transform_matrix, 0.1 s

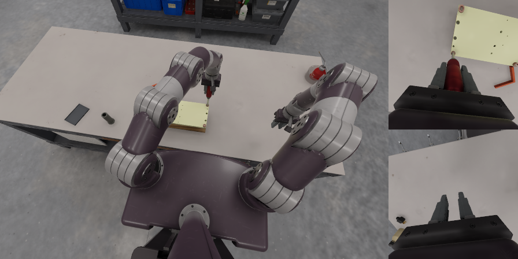R 426 -370 214, -1 1 -100, 0 100 1, 27. L 567 13 242, -2 0 -100, 0 100 0, 34. Base. Camera 1 8 988, 39 6 -92, 16 -99 0
right matrix: -1.000 -0.003 -0.011 0.426 -0.003 1.000 0.009 -0.370 0.011 0.009 -1.000 0.214; gripper: 0.027
left matrix: -1.000 0.002 -0.023 0.567 0.002 1.000 0.000 0.013 0.023 0.000 -1.000 0.242; gripper: 0.034
base: 0.000 0.000 0.000

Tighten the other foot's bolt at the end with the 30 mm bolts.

left matrix: -1.000 0.002 -0.024 0.566 0.002 1.000 0.000 0.013 0.024 0.000 -1.000 0.239; gripper: 0.024
